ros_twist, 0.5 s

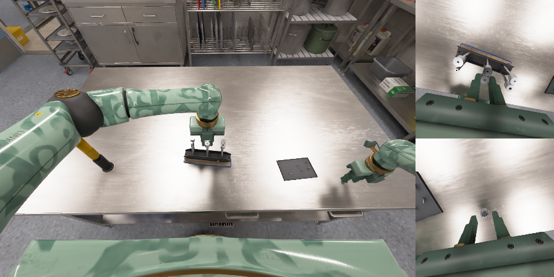R 360 -571 800, 0 0 -100, 0 -100 0, 33. L 455 1 924, 0 0 -100, 1 -100 0, 18. Base. Head 0 55. Camera 116 0 1432, 57 0 -82, 0 -100 0

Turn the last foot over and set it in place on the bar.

right_twist: {linear: {x: 0.000, y: 0.000, z: -0.002}, angular: {x: 0.00, y: 0.00, z: 0.00}}
right_gripper: {position: 0.033}
left_twist: {linear: {x: 0.001, y: -0.001, z: 0.002}, angular: {x: 0.00, y: 0.00, z: 0.00}}
left_gripper: {position: 0.028}
cmd_vel: {linear: {x: 0.000, y: 0.000}, angular: {z: 0.000}}
head: {pan: 0.00, tilt: 0.00}
